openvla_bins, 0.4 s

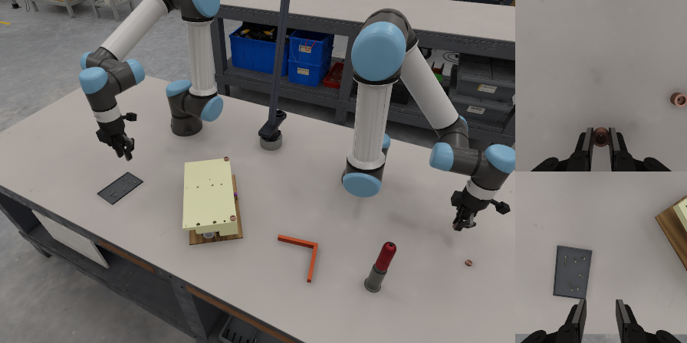R -464 -65 1109, 2 73 69, 89 30 -34, 34. L 652 164 1037, 3 73 69, -31 66 -69, 18. Camera 911, -2 -72 -69

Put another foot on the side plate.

128 128 128 128 128 128 101 62 111 110 128 134 134 35
